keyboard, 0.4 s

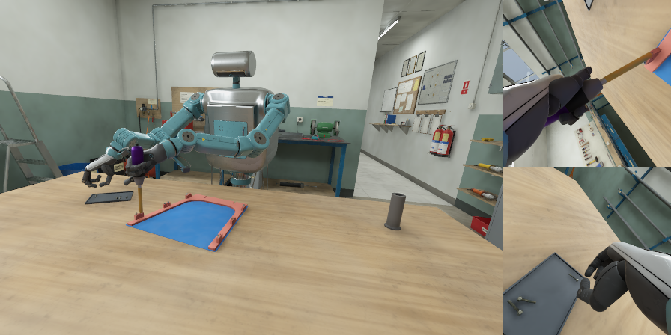R -592 320 857, 2 100 -9, -91 -2 -41, 0, tips 18 37 106, 19 58 108, 6 44 74. L -340 198 620, -8 37 -93, 99 -4 -10, 0, tips 66 -96 79, 21 -30 75, 5 -27 62. Base. Camera 353, 1 24 97, 100 -4 0

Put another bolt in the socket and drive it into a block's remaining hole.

L> a2 f1 w1
